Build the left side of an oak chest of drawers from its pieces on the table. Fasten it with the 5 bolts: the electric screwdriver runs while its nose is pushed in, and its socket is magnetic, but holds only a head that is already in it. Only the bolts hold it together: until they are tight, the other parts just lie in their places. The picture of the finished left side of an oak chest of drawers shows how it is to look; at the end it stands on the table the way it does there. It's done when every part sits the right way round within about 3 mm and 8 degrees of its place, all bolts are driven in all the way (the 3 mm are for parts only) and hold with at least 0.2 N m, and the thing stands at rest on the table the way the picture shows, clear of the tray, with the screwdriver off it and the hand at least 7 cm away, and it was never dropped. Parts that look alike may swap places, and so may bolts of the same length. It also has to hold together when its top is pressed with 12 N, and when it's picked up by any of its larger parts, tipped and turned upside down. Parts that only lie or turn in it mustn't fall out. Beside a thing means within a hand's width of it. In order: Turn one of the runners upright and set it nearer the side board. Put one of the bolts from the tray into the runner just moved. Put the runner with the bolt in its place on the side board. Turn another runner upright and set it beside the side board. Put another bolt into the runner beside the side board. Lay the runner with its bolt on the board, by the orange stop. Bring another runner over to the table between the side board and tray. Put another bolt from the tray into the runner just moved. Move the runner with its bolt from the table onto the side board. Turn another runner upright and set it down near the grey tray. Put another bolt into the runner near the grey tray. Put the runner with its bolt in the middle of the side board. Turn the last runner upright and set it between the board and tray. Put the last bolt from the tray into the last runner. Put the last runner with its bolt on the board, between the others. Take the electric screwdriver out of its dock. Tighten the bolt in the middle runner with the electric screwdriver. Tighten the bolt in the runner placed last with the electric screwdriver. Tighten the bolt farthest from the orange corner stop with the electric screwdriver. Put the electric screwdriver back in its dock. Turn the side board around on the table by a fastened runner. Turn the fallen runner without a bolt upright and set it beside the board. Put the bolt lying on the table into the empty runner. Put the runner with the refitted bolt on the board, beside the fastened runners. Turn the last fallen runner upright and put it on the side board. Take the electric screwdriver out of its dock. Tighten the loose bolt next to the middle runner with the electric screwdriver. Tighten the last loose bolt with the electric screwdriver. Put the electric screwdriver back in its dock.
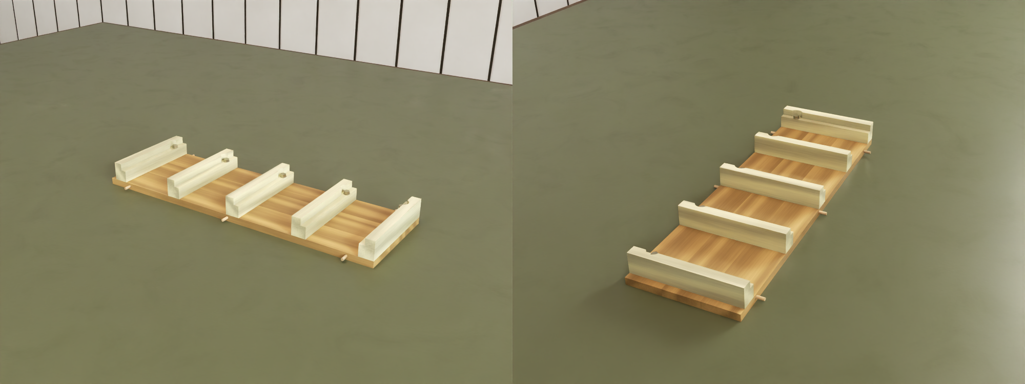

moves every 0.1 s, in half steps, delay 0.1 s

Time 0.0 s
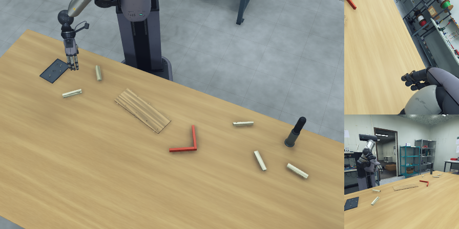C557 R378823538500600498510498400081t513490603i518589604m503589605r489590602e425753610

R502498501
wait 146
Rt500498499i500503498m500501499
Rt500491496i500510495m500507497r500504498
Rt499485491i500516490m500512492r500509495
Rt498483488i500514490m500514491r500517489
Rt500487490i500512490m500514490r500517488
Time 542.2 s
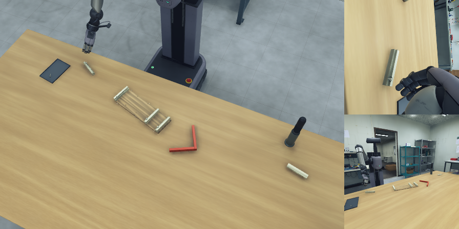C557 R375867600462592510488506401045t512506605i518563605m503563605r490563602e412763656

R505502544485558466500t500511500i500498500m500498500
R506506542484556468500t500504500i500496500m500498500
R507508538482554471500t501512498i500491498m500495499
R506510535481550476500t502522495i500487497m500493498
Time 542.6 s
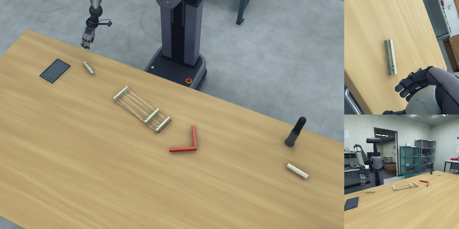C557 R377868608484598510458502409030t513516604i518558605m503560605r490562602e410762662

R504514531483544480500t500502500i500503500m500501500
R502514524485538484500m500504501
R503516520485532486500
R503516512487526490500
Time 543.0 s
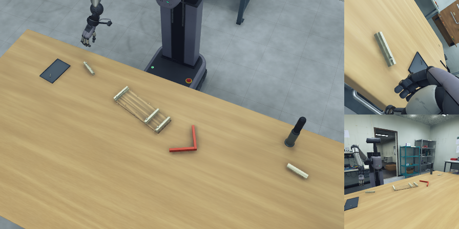C557 R378871612496600503439499421028t513520604i518560605m503560605r490562602e404765669

R502512507490518493500
R502508504
hold
hold
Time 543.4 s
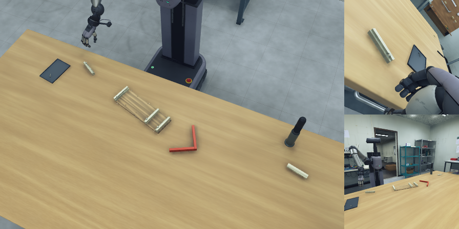C557 R378873613499600499432498426030t512518604i518561605m503561605r490562602e401767671

hold
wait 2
B501501500
B509504500
B523509500
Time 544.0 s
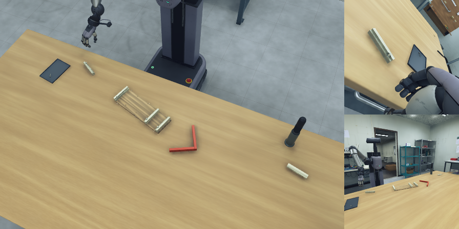C557 R378873612499600498432498426030t512518604i518561605m503561605r490562602e401767670

B537514500
B547518500
B551519501
B548519501
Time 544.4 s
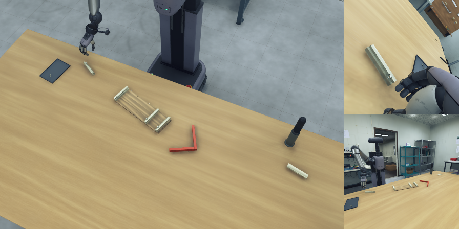C557 R377873591499600499433498426030t512518604i518561605m503561605r490562602e399767650

B541516500
B530511500
B515505500
hold
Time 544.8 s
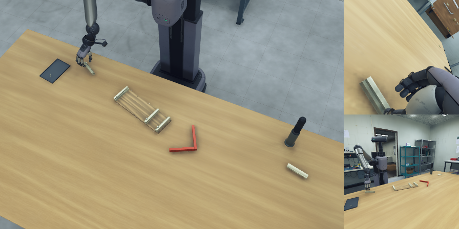C557 R375873576499600499433499426030t512518604i518561605m503561605r490562602e398767636

hold
hold
hold
hold
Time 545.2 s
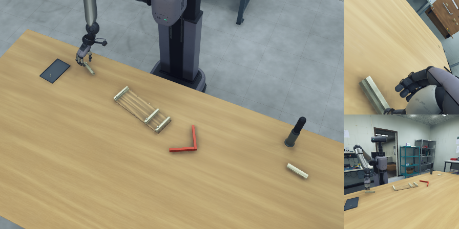C557 R375873578499600499433498426030t512518604i518561605m503561605r490562602e398767636

hold
hold
hold
hold
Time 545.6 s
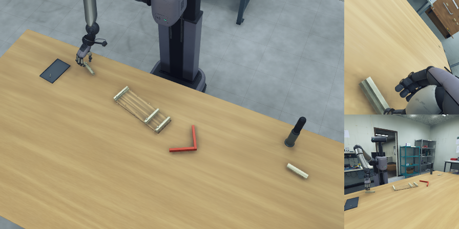C557 R375873578499600499433498426030t512518604i518561605m503561605r490562602e398767636

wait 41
R502506501
R502520501
R500534500
R500544500500502500500
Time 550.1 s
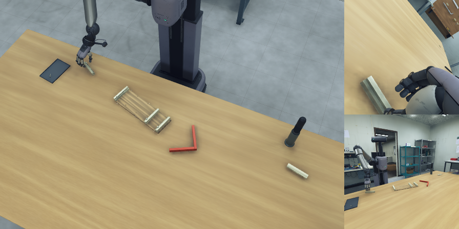C557 R375876578499600499433498426030t512518604i518561605m503561605r490562602e396770636

R500546500
R501538498
R500528500
hold
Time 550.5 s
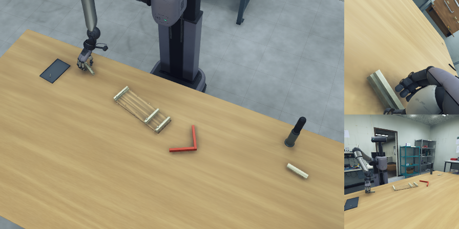C557 R375882578499600499432499427030t512518604i518561605m503561605r490562602e392775635

hold
hold
Rt500505500i500496500m500495500r500495500
hold
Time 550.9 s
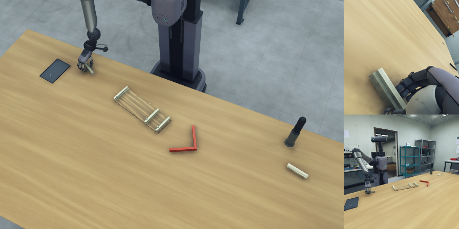C557 R375883578499600499432498427029t512519604i518560605m503560605r490561602e391776635

Rt500505500i500496500m500495500r500495500
Rt500504500i500496500m500495500r500495500
Rt500504500i500496500m500495500r500495500
Rt500504500i500496500m500495500r500495500
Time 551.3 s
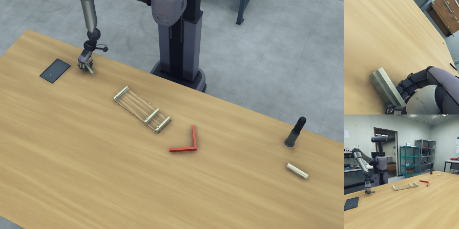C557 R375883578499600499432498427017t513524604i518555605m503553605r490554602e391776635

Rt500504500i500496500m500495500r500495500
Rt500504500i500496500m500495500r500495500
Rt500501500i500499500m500499500r500495500
Rt500505498i500498499m500499499
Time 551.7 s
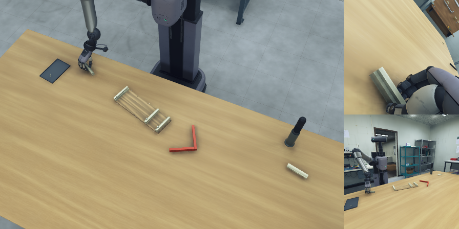C557 R375883578499600499432498427012t513526605i518552606m503550606r490548602e391776635

Rt501509497i500496498m500498498
Rt501512496i500494498m500497498r500498499
hold
Rm500497499
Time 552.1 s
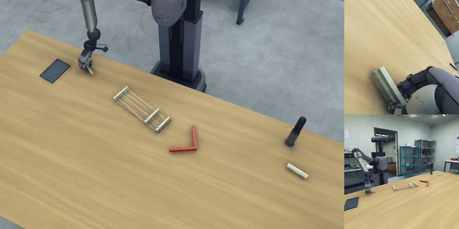C557 R375883578499600499432498427011t513528604i518552605m503550605r490547602e391776635

hold
hold
hold
Rt500510497
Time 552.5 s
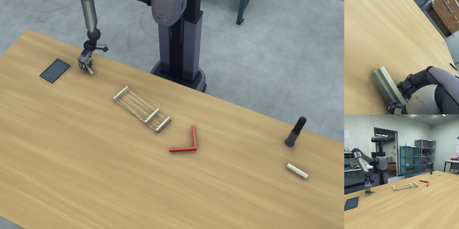C557 R375883578499600499432498427011t513528604i518552605m503550605r490547602e391776635

hold
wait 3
R503494500
R503486500
R503474500500498500500
